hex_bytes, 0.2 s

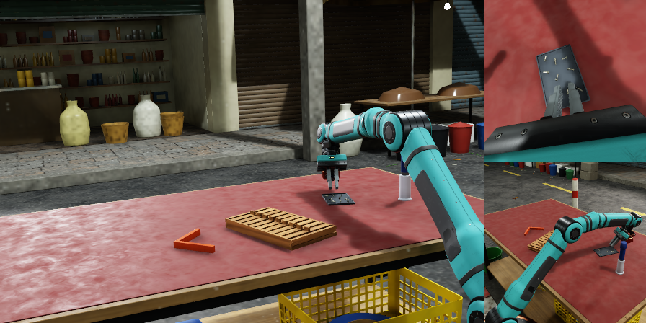R 319 488 2009, -4 77 -63, -100 0 7, 13. Base. Camera 532, -1 19 98, 100 5 0

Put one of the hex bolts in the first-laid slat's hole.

7AD8058597F2806828E14800800800
